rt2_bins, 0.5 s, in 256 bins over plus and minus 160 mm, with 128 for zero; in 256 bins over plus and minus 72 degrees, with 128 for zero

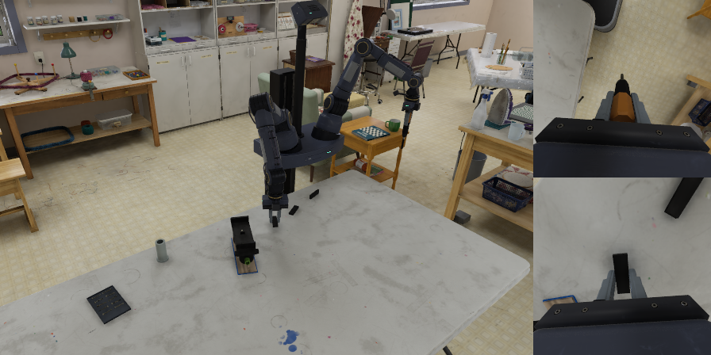R 403 -485 41, 0 0 -100, 53 85 0, 23. L 402 399 303, -1 0 -100, -25 97 1, 28. Base. Camera 1535 -1383 1081, -69 52 -50, 60 80 1

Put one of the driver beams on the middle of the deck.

0 150 128 126 128 128 92 231 128 128 128 128 128 128 255 128 128 128
